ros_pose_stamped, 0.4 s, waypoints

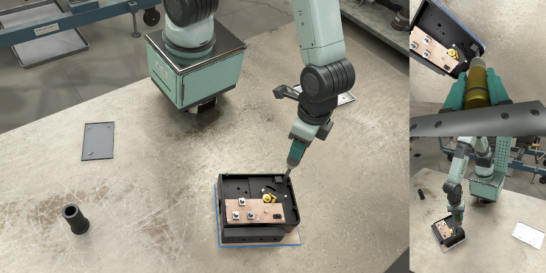R 470 -14 232, 6 7 -100, -34 94 4, 33. Camera 662 -489 829, -46 40 -80, 57 82 8
pose: {position: {x: 0.4700, y: -0.0143, z: 0.2316}, orientation: {x: -0.174, y: 0.984, z: 0.028, w: 0.035}}
gripper: {position: 0.0334}

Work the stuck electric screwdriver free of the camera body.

pose: {position: {x: 0.4710, y: -0.0168, z: 0.2295}, orientation: {x: -0.173, y: 0.983, z: 0.044, w: 0.026}}
gripper: {position: 0.0008}
